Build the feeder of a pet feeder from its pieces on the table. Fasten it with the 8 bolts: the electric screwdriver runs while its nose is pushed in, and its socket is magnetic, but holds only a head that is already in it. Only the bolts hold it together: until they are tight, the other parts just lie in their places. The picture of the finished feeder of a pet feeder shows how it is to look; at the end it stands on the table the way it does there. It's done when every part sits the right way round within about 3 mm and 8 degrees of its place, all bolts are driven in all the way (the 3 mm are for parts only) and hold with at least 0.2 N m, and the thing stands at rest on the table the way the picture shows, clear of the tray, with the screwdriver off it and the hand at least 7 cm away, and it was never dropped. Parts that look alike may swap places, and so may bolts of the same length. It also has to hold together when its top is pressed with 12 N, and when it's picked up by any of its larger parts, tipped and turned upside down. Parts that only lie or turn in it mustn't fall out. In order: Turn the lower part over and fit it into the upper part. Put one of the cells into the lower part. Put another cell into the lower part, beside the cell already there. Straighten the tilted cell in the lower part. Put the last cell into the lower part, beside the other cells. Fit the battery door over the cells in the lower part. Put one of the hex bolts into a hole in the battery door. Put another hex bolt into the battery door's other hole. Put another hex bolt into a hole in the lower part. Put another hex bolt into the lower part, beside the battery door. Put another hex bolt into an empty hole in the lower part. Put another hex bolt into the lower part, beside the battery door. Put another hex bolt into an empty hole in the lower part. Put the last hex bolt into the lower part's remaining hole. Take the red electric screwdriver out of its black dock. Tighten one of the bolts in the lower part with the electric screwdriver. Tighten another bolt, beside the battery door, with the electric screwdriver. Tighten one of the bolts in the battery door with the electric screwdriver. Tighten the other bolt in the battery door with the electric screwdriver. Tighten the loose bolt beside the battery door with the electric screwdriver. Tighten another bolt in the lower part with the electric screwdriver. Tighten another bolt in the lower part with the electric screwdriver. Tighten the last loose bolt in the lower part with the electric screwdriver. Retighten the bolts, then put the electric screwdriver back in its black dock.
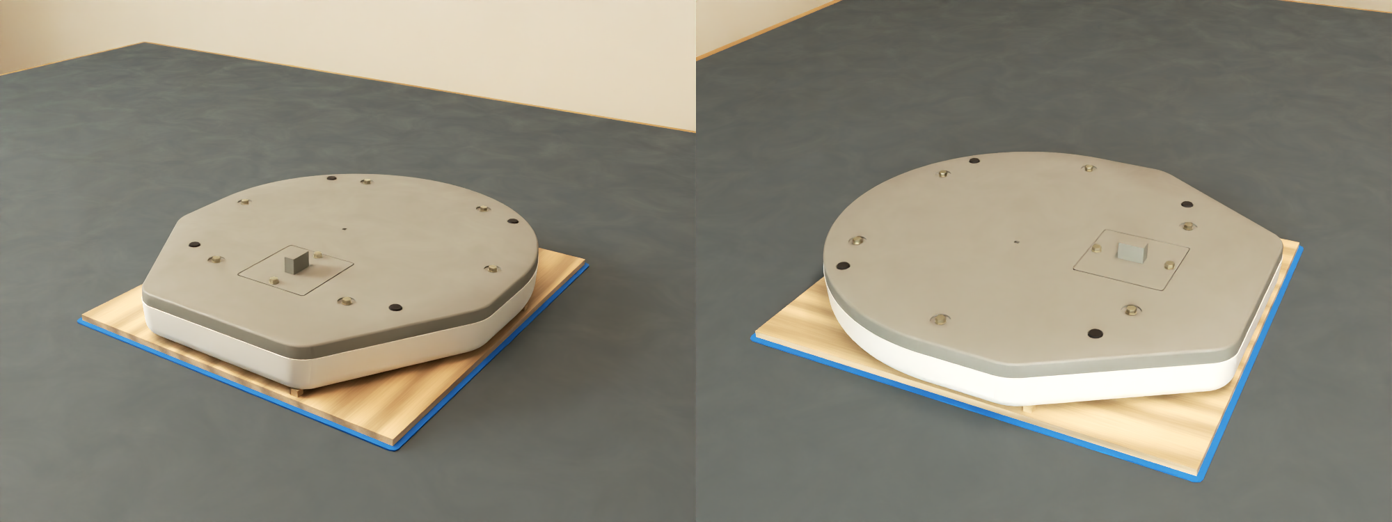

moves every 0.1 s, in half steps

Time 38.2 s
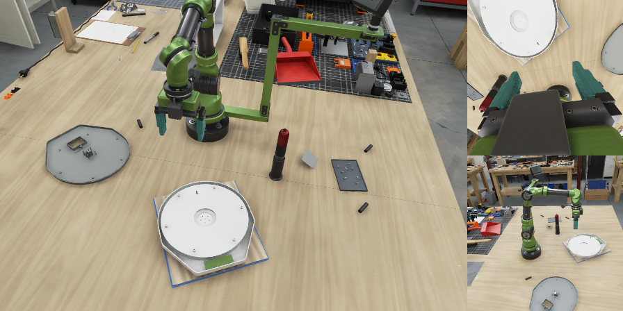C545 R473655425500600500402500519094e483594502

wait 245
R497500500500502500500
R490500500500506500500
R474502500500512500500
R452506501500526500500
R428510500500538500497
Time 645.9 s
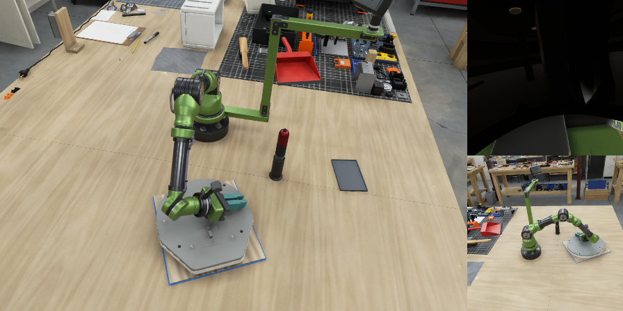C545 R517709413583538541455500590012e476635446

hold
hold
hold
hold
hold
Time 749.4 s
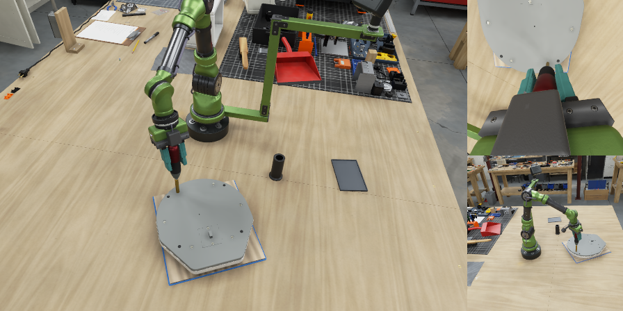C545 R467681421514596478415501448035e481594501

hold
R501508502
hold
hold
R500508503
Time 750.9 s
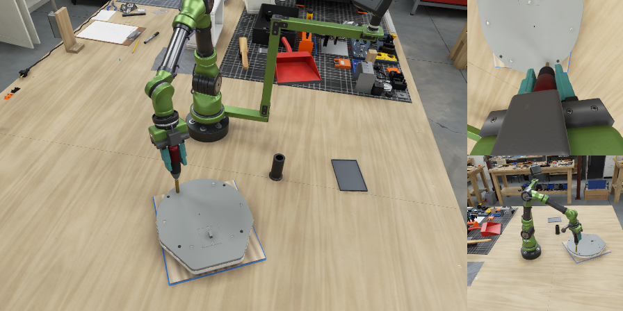C545 R467681421514596477415500448035e481594502

R501500502
R501496502
R504486502
R508476504
R528464508
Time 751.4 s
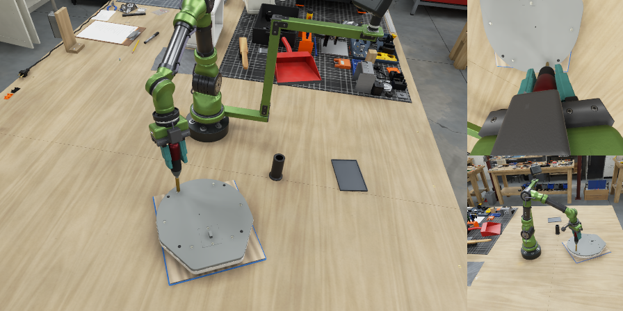C545 R468679421514596477415500448035e481594503

R549464512
R571470517
R587480521
R589490523
R579498523
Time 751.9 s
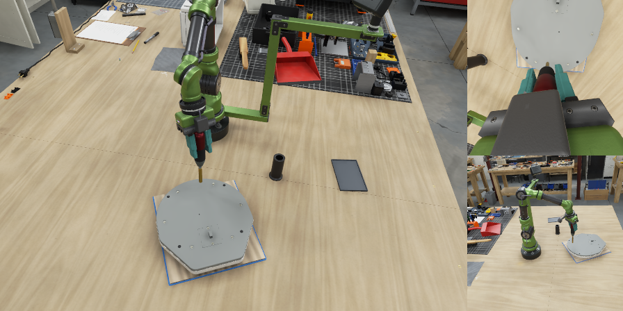C545 R487672426514596478415500448035e486593512

R558504520
R533504512
R514500504
hold
R501498502
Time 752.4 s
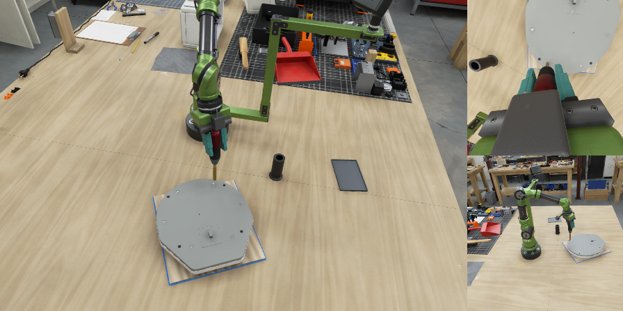C545 R496673428514596478415501448035e487593515

hold
hold
hold
hold
hold
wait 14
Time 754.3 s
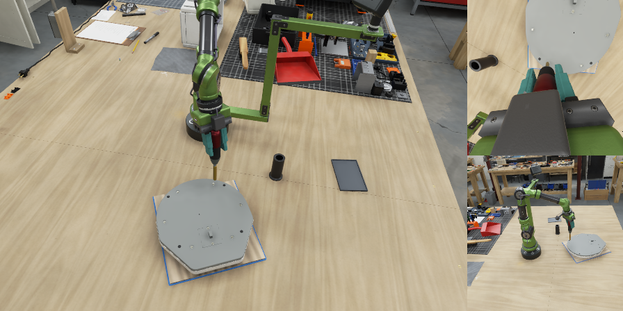C545 R496673429514596478415501448035e487593515

R498504501
R497512503
R496520501
R496522501
R496520501
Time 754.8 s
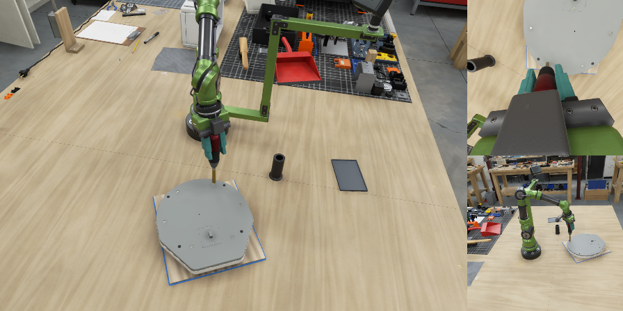C545 R495677429514596478415501448035e486593514

R497514503
R498510501
R501506502
R501506502
R501504502
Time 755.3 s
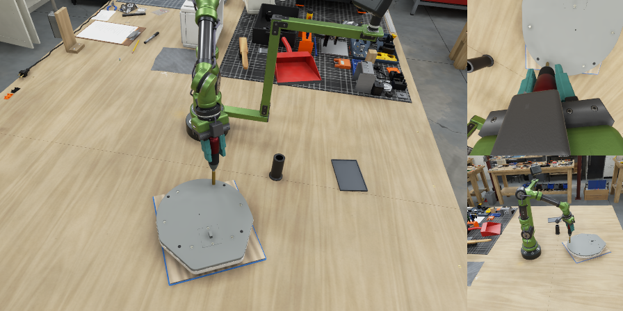C545 R495680429514597478415501448035e486593513

R503504503
R503504503
R501508502
R501510502
R500510500
